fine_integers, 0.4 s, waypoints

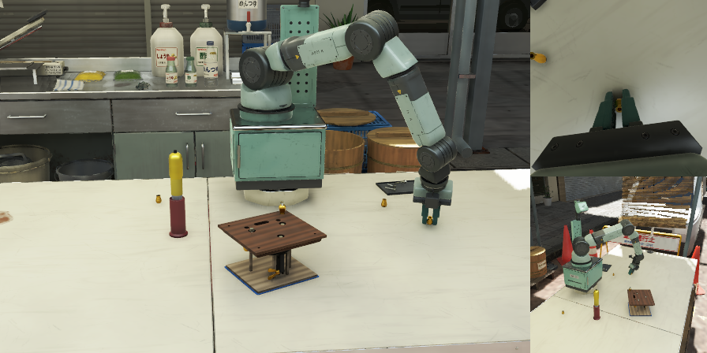R 255 385 19, -36 13 -92, 34 94 0, 16. Camera 1838 -211 707, -94 9 -33, 9 100 1
25537,38487,1865,-4752,-27141,-922,1574

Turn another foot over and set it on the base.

26103,38268,2084,-3883,-22336,-1895,0
